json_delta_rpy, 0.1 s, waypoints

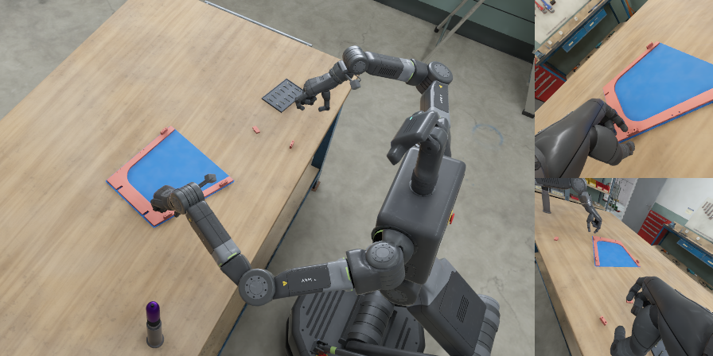R 459 -277 171, -4 22 -97, 85 52 8, 29, tips 16 16 107, 16 78 108, 6 44 74, -10 40 66, -21 39 60. L 683 226 68, -6 -5 -100, -95 31 5, 9, tips 15 -29 125, 16 -63 125, 6 -43 74, -10 -40 66, -21 -39 60. Base. Camera 157 1080 1631, 17 -57 -80, -89 -43 12

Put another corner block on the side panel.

{"right": {"position": {"x": 8.7, "y": 9.0, "z": -38.8}, "rotation": {"roll": -11.5, "pitch": -13.4, "yaw": 20.3}, "thumb": {"thumb_x": -1.0, "thumb_y": 0.2, "thumb_z": 0.7}, "index": {"index_x": 0.0, "index_y": 0.1, "index_z": 0.0}, "middle": {"middle_x": 0.0, "middle_y": 0.0, "middle_z": 0.1}, "ring": {"ring_x": 0.0, "ring_y": 0.1, "ring_z": 0.0}, "little": {"little_x": -0.2, "little_y": 0.4, "little_z": -0.3}}, "left": {"position": {"x": -74.7, "y": 20.5, "z": 41.3}, "rotation": {"roll": -13.5, "pitch": 17.3, "yaw": 14.6}, "thumb": {"thumb_x": 0.0, "thumb_y": 0.7, "thumb_z": 0.0}, "index": {"index_x": -0.2, "index_y": -0.5, "index_z": 0.0}, "middle": {"middle_x": 0.8, "middle_y": -0.5, "middle_z": -0.8}, "ring": {"ring_x": 0.0, "ring_y": 0.8, "ring_z": -0.6}, "little": {"little_x": 0.3, "little_y": -0.1, "little_z": -0.9}}, "base": {"forward": -0.3, "left": 0.7, "turn_left": 0.0}}
